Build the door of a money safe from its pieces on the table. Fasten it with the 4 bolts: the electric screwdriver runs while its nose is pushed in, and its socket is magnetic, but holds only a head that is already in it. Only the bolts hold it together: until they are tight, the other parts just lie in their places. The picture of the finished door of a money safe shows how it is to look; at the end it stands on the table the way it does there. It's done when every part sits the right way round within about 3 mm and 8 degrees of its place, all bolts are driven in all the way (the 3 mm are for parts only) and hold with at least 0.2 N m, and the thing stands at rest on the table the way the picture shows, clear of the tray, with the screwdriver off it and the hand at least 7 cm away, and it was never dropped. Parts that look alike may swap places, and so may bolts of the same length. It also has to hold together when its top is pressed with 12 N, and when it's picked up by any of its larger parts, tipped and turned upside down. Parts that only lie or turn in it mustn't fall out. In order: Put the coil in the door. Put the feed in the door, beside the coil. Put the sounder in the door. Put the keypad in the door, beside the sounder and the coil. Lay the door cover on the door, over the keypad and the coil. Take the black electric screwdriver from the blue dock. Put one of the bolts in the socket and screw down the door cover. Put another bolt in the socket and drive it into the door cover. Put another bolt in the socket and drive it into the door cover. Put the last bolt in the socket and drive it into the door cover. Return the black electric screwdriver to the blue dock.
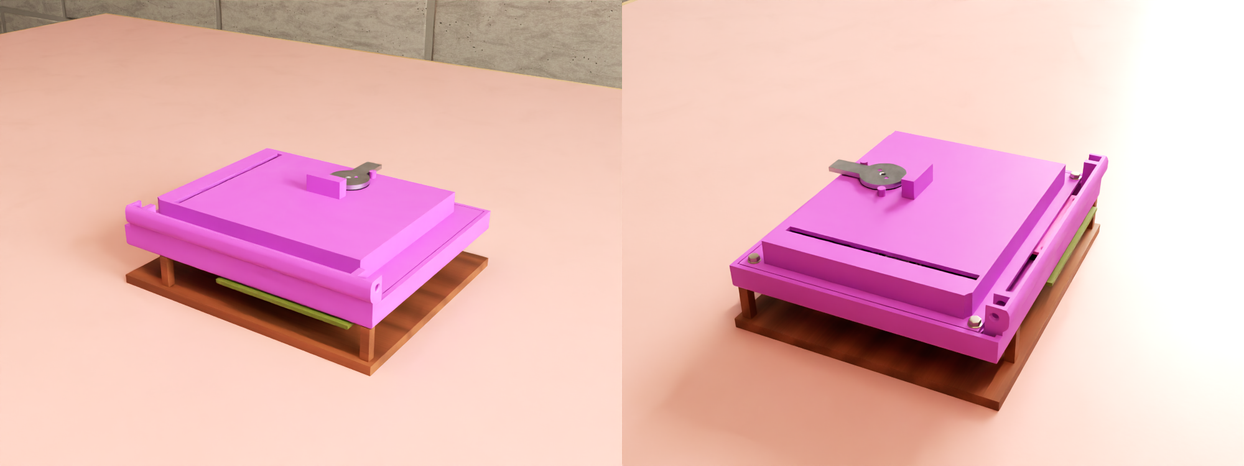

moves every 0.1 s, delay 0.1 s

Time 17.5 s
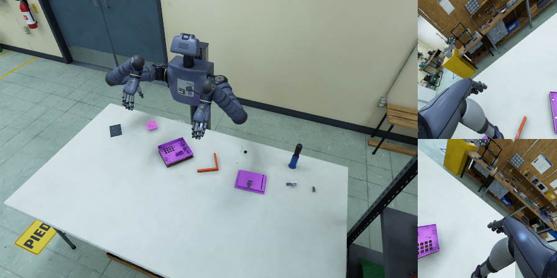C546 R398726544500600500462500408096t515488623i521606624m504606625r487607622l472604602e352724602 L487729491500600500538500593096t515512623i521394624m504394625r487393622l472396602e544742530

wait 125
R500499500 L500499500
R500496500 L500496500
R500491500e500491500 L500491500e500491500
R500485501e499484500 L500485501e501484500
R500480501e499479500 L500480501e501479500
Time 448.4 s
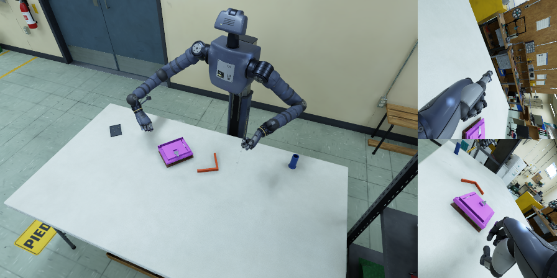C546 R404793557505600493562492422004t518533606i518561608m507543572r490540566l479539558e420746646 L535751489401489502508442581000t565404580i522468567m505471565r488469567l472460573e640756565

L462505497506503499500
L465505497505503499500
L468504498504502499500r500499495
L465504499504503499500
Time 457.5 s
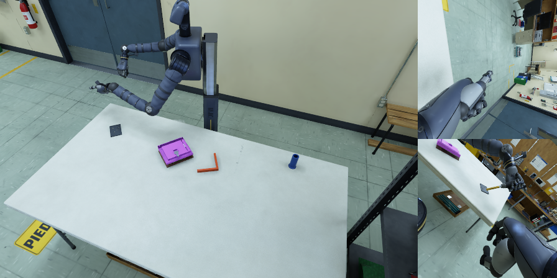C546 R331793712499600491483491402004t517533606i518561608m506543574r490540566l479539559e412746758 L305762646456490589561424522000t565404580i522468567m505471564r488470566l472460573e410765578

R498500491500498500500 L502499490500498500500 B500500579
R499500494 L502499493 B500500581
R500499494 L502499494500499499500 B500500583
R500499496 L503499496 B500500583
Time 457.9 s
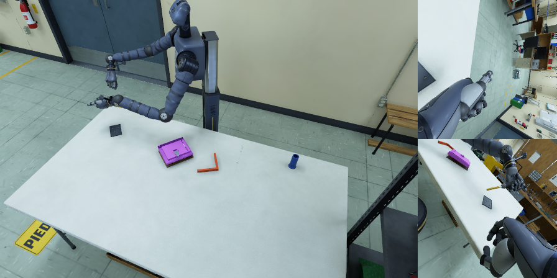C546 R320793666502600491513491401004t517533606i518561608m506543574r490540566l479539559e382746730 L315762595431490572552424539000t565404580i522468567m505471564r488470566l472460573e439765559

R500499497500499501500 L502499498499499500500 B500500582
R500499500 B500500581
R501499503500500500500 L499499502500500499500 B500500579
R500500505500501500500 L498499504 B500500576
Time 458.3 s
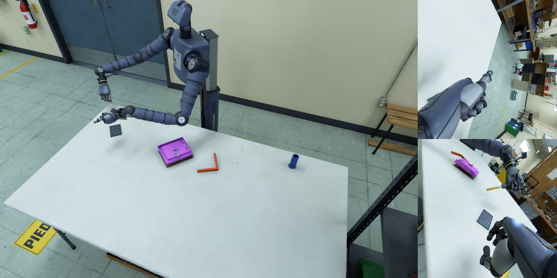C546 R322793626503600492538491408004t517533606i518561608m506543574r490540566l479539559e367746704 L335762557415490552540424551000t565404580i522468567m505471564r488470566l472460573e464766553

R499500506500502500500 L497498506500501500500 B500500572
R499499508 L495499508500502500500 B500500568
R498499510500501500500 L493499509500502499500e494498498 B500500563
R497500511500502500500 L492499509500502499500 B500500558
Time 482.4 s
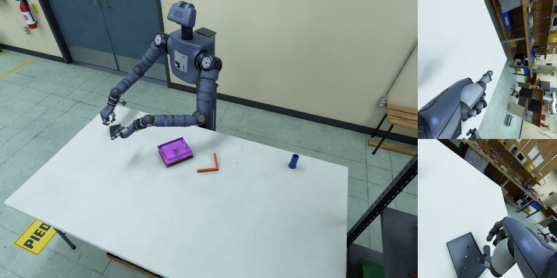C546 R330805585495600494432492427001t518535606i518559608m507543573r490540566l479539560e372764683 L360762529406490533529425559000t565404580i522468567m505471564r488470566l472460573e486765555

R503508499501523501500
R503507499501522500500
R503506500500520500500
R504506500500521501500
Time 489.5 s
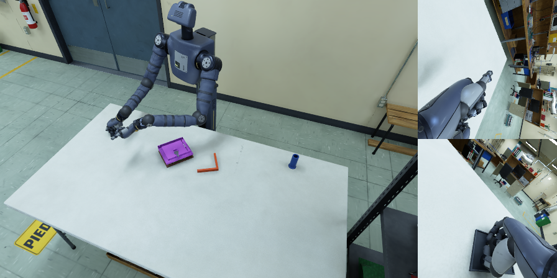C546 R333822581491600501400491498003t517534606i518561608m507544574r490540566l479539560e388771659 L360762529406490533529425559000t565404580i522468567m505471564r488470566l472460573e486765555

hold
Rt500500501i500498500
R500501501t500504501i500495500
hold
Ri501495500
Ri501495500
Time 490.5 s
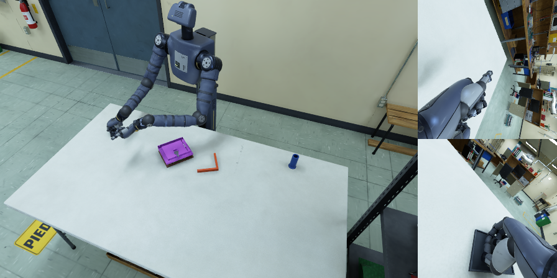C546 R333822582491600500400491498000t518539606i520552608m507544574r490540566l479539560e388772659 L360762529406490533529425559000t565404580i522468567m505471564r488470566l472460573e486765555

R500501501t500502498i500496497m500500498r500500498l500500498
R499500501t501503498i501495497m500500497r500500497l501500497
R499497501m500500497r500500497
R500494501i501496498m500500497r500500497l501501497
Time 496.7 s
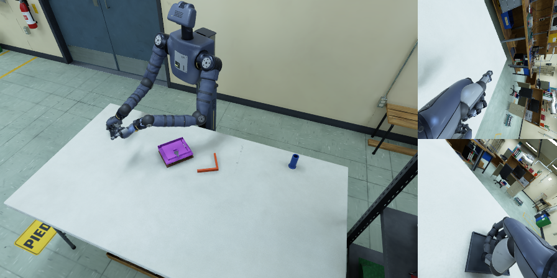C546 R333818582491600501400491496000t518538606i520551608m507545562r490543556l478542551e388771660 L359763529406489533529425559000t565404580i522468567m505471564r488470566l472460573e486766555

R504489494506488499500 L483513514494498505500
R506492493507485498500 L483516515494498505500r500499495
R507493492507483498500 L486519513495499504500
R508493492507483499500 L491519508497499503500
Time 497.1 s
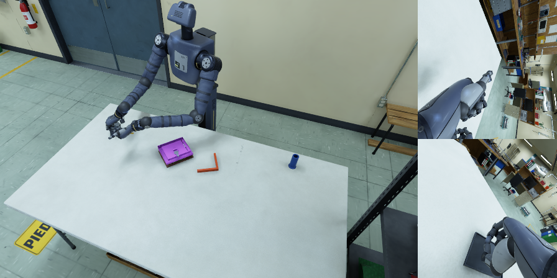C546 R335814579493599509404496473000t518538606i520551608m507545562r490543556l478542551e384769659 L351770536407484532534434567000t565404580i522468567m505471564r488470566l472460573e481769562

R507492492507483499500 L496517503e498499500
R507493493507483500500 L499513500
R507494493507483501500
R508494493507483502500e491494501
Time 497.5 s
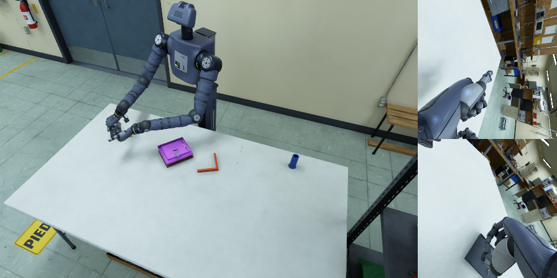C546 R338811576489598518414500449000t518538606i520551608m507545562r490543556l478542551e381767659 L350776536407483532535435567000t565404580i522468567m505471564r488470566l472460573e480768562

R509493494506483502500
R510493495505483502500
R510494495505483503500
R510494496504483504500
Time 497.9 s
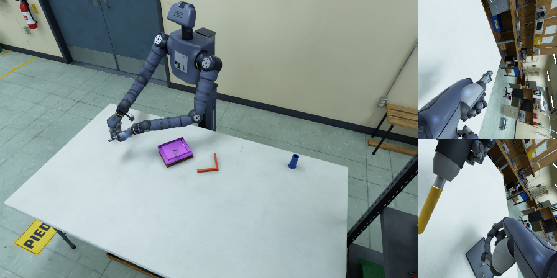C546 R342809573481596522428502431000t518538606i520551608m507545562r490543556l478542551e379766660 L350775536407483532535435567000t565404580i522468567m505471564r488470566l472460573e480768562

R511494497504482504500
R512494498503482504500
R512494498502483505500
R512494499502483505500
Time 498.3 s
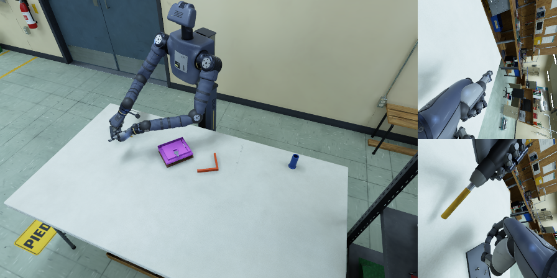C546 R346805572467592520452502413000t518538606i520551608m507545562r490543556l478542551e376765664 L350775536407483532535435567000t565404580i522468567m505471564r488470566l472460573e480768562

R512493499501482505500
R512493499501482505500
R512494500500482505500
R512494501500484505500
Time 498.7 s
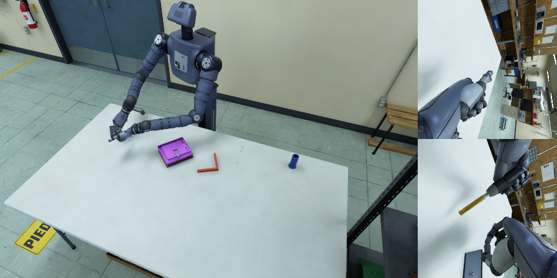C546 R351802571455589511477501403000t518538606i520551608m507545562r490543556l478542551e373764669 L350775536407483532535435567000t565404580i522468567m505471564r488470566l472460573e480768562

R510495501500486504500
R507496500499490503500e493495508
R503498500
R501500500500499500500
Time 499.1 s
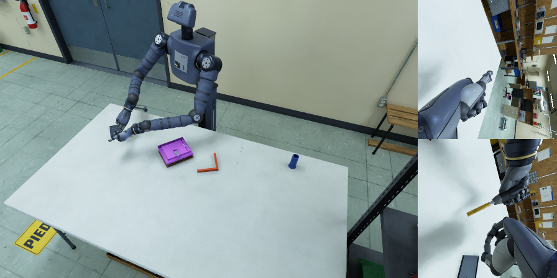C546 R354801570450587504491499400000t518538606i520551608m507545562r490543556l478542551e371762672 L350775536407483532535435567000t565404580i522468567m505471564r488470566l472460573e480768562

hold
hold
hold
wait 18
Ri500496497
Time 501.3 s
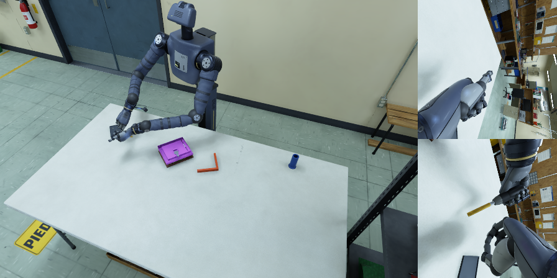C546 R354801570450587504492500400000t518538606i520551608m507545562r490543556l478542551e371762672 L350775536407483532535435567000t565404580i522468567m505471564r488470566l472460573e480768562

hold
hold
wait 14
R502500501501498501500
R506502501502493502500
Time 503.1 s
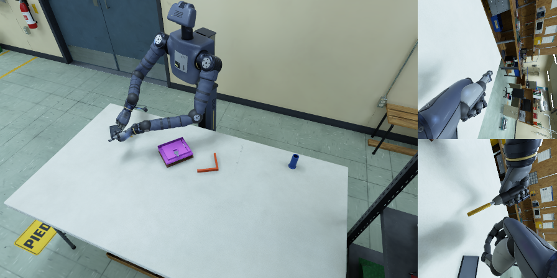C546 R354801570450587504492500400000t518538606i519551608m507545562r490543556l478542551e371762672 L350775536407483532535435567000t565404580i522468567m505471564r488470566l472460573e480768562

R510504501502489504500
R513506501503485505500
R515506500503483505500
R514506500503483506500
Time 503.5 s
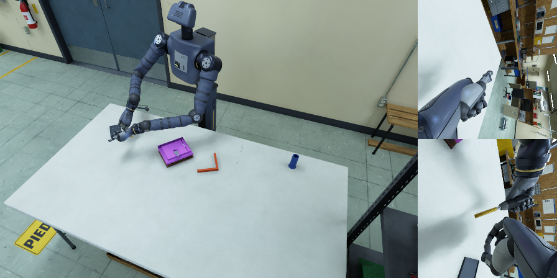C546 R359803570445583498510504401000t518538606i519551608m507545562r490543556l478542551e369761674 L350775536407483532535435567000t565404580i522468567m505471564r488470566l472460573e480768562

R513507501503483506500
R513507501504483506500
R512507500504483506500
R511507499503483505500
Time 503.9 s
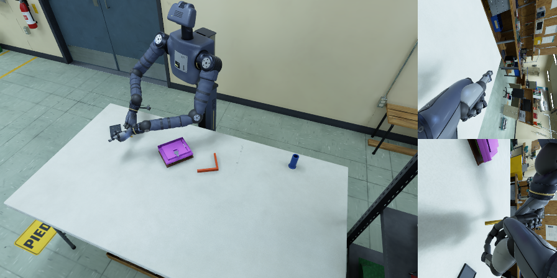C546 R364806570439578487535512407000t518538606i519551608m507545562r490543556l478542551e366759676 L350775536407483532535435567000t565404580i522468567m505471564r488470566l472460573e480768562

R510508498503483505500
R509509496504483505500t501503499
R508509495504484505500
R507509494503484505500
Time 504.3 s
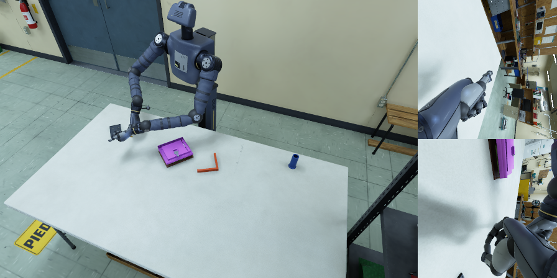C546 R368809569438575477554519418000t518538606i519551608m507545562r490543556l478542551e364756674 L350775536407483532535435567000t565404580i522468567m505471564r488470566l472460573e480768562

R507509495503484505500
R507508495503485505500
R506507494503486504500
R504505492502488504500
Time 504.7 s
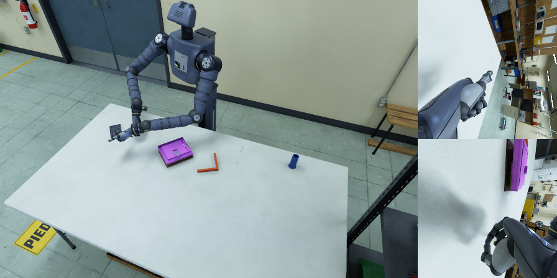C546 R371813566439571466569528434000t518538606i519551608m507545562r490543556l478542551e362753671 L350775536407483532535435567000t565404580i522468567m505471564r488470566l472460573e480768562

R502503492502491503500
R499500492501495502500
R497498493
R499498496500499499500
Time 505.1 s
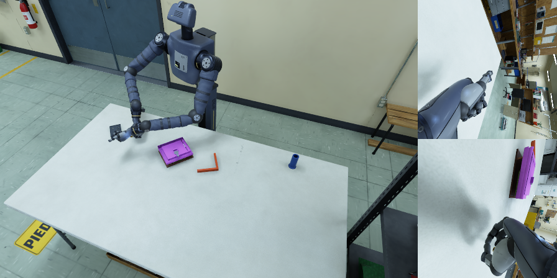C546 R371814561440569459576533445000t518538606i519551608m507545562r490543556l478542551e360750666 L350775536407483532535435567000t565404580i522468567m505471564r488470566l472460573e480768562

hold
R500499500500500500500
hold
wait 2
Rt500503499
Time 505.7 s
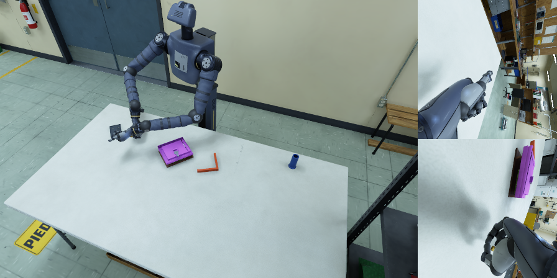C546 R371814561441569459577533445000t518538606i519551608m507545562r490543556l478542551e360749665 L350775536407483532535435567000t565404580i522468567m505471564r488470566l472460573e480768562

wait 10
Ri501495497
hold
hold
hold
hold
hold
hold
R500500501500498499500
R500499501499496497500
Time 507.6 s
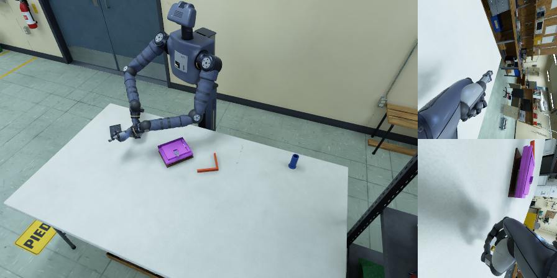C546 R371814561441570459577533446000t518538606i519551608m507545562r490543556l478542551e360749665 L350775536407483532535435567000t565404580i522468567m505471564r488470566l472460573e480768562

R500499501499495496500
R500500501499495495500
R499500500499496496500
R499500500499496496500e494490498
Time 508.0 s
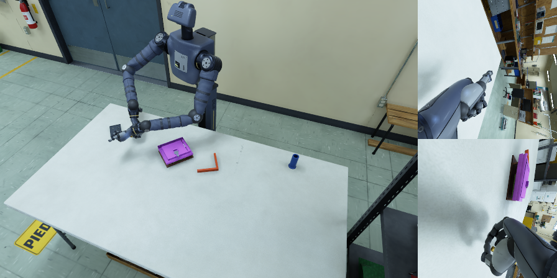C546 R372814561448572454582528450000t518538606i519551608m507545562r490543556l478542551e358746666 L350775536407483532535435567000t565404580i522468567m505471564r488470566l472460573e480768562

R500499501499496496500
R500499501499496497500
R500500501500496497500
R499499500500497497500
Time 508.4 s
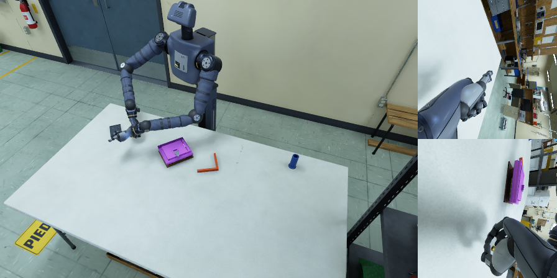C546 R372814561455574450587522456000t518538606i519551608m507545562r490543556l478542551e355742665 L350775536407483532535435567000t565404580i522468567m505471564r488470566l472460573e480768562

R500499500499497497500
R500499500499497497500
R499500501499496497500
R500500501499496497500
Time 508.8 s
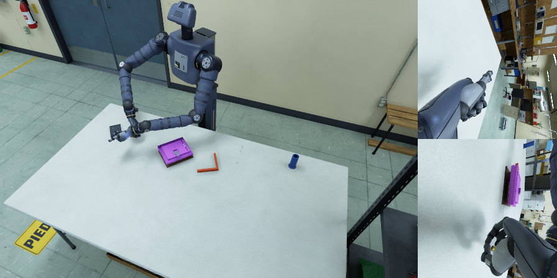C546 R372814561461575447590518460000t518538606i519551608m507545562r490543556l478542551e354740665 L350775536407483532535435567000t565404580i522468567m505471564r488470566l472460573e480768562

R500500501500497497500
R500499500500497497500t499504499
R500500500499497497500e501501500
R500499500499496496500
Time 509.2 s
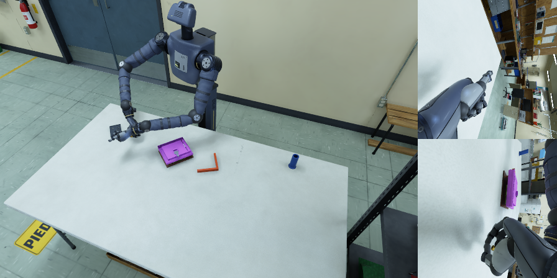C546 R372814561467577445592514464000t518538606i519551608m507545562r490543556l478542551e355740665 L350775536407483532535435567000t565404580i522468567m505471564r488470566l472460573e480768562

R499499501499496497500t500503498
R500500501499496497500
R500500500500497497500
R500500500500497497500
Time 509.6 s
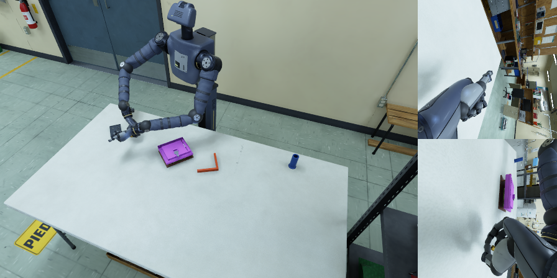C546 R372814561475577442595508469000t517538606i519551608m507545562r490543556l478542551e356743666 L350775536407483532535435567000t565404580i522468567m505471564r488470566l472460573e480768562

R500499500499496496500
R500500501499495495500
R500500501499494495500
R499499500499494495500
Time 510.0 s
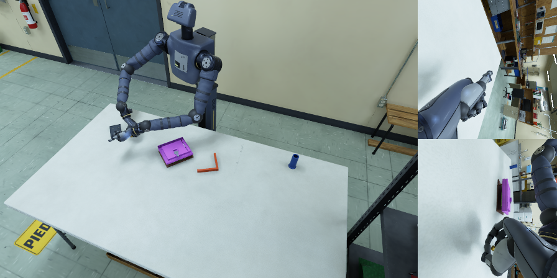C546 R372814561482578440597503475000t517538606i519551608m507545562r490543556l478542551e357745666 L350775536407483532535435567000t565404580i522468567m505471564r488470566l472460573e480768562

R500499500498494495500
R500499500498494494500
R500500501499493494500
R499500500499493494500
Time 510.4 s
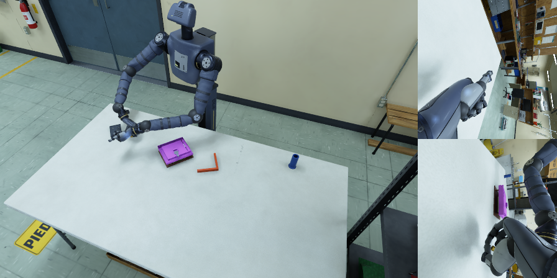C546 R372814561495577437599494484000t517538606i519551608m507545562r490543556l478542551e360748665 L350775536407483532535435567000t565404580i522468567m505471564r488470566l472460573e480768562

R499500500499493493500
R500500500498493494500
R500500500499495496500
hold
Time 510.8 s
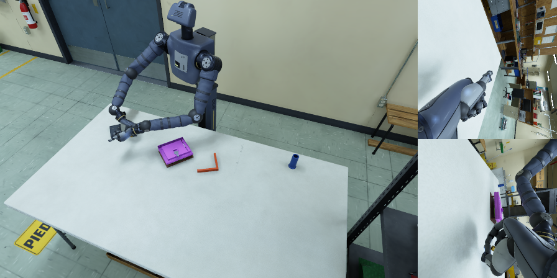C546 R372813561509576435599484495000t517538606i519551608m507545562r490543556l478542551e363750660 L350775536407483532535435567000t565404580i522468567m505471564r488470566l472460573e480768562

hold
hold
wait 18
R500499500
R499498498
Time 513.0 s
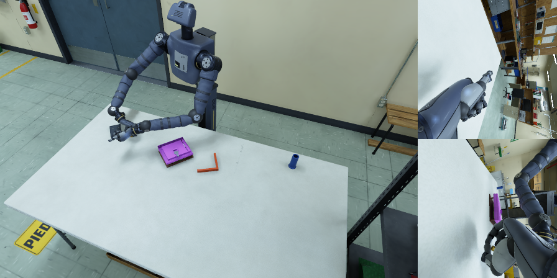C546 R372814561511576436598483497000t517538606i519551608m507545562r490543556l478542551e363750659 L350775536407483532535435567000t565404580i522468567m505471564r488470566l472460573e480768562

R499497497
R500498497
R500498498
R501498499
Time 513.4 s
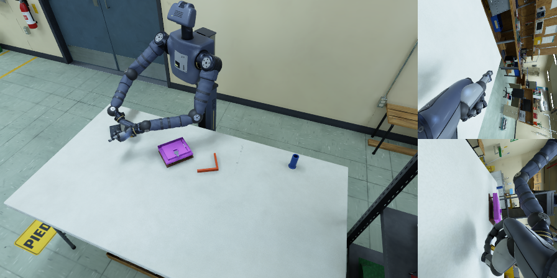C546 R372813560511576436598483497000t517538606i519551608m507545562r490543556l478542551e363750658 L350775536407483532535435567000t565404580i522468567m505471564r488470566l472460573e480768562

Rt500503499
R500498500i501495496
hold
R499498500
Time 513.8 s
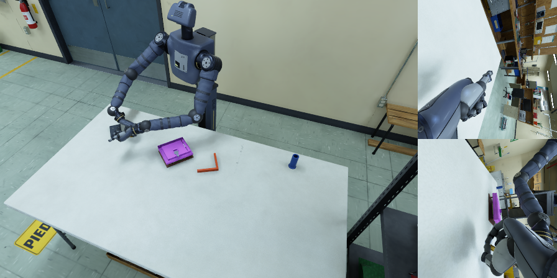C546 R372812560511576436598483497000t517538606i519551608m507545562r490543556l478542551e363750658 L350775536407483532535435567000t565404580i522468567m505471564r488470566l472460573e480768562

hold
R498499500
R499500499
R501500498
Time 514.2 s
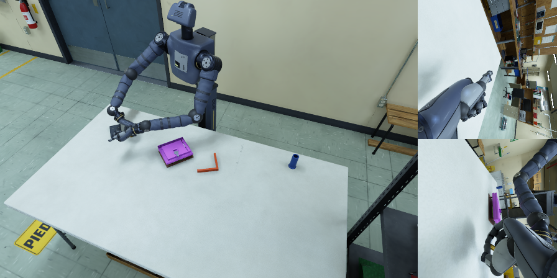C546 R372812560511576436598483497000t518538606i519551608m507545562r490543556l478542551e363749658 L350775536407483532535435568000t565404580i522468567m505471564r488470566l472460573e480768562

R502500498
R502499498
R502498499
R502498500
